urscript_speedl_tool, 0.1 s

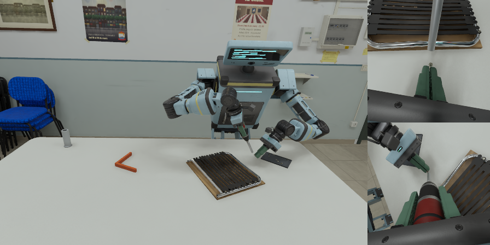R 311 438 964, 48 87 14, -22 27 -94, 37. L 414 597 997, -67 72 -18, -19 7 98, 2. Base. Camera 654, 1 38 92, 100 -2 0

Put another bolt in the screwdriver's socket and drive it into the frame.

speedl(in_tool([0.004, -0.008, 0.021, 0.00, 0.00, 0.00]), a=5) # right
rq_move(193) # right
speedl(in_tool([0.016, -0.007, 0.007, 0.02, 0.14, -0.31]), a=5) # left
rq_move(255) # left
set_base([0.000, 0.000, 0.00])
